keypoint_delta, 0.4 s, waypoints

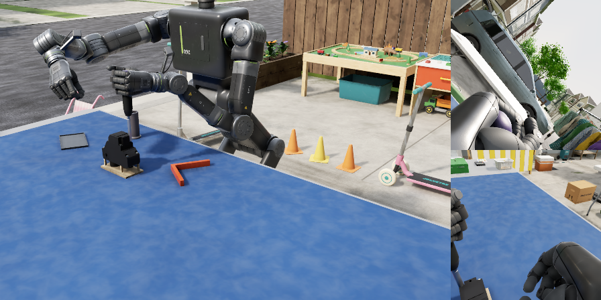R -451 425 1476, 52 85 2, 6 -1 -100, 0, tips 18 37 106, 18 57 108, 7 43 73, -10 40 66, -21 39 59. L -367 342 1464, -99 -11 11, 9 14 99, 0, tips 36 -63 103, 20 -36 69, 5 -35 69, -9 -31 65, -22 -33 58. Base. Camera 1423, 0 38 93, 100 0 0

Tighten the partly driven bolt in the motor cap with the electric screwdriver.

R500500499t500500500i500499500m500500500r500500499l500500500 L500508498500499503500500503t499498499i501490486m500490492r499490490l500491489 B500501500
